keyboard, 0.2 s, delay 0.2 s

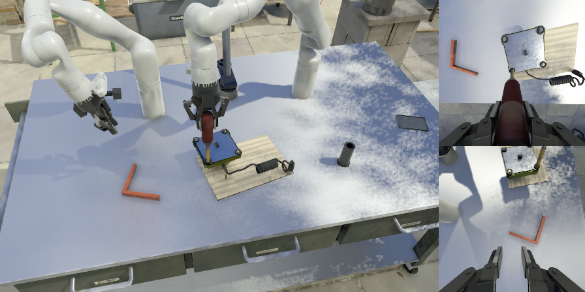R -342 823 838, 34 94 7, 20 1 -98, 31. L -36 778 802, 2 98 -19, 98 1 19, 38. Camera 1064, 0 74 67, 100 0 0

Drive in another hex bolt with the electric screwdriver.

L> x38
